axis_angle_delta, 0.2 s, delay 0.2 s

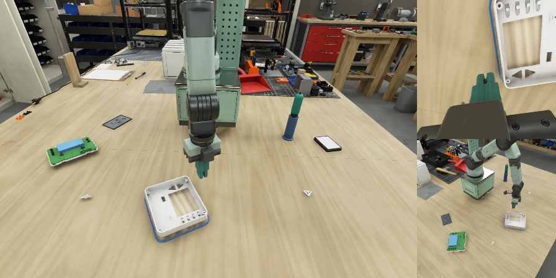R 407 -3 79, -2 0 -100, 46 -89 -1, 4. Camera 887 24 534, -82 -2 -57, -4 100 2

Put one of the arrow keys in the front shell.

position: 0.9 -6.9 -1.6; rotation: -0.02 -0.03 -1.00 27.6; gripper: 0.4
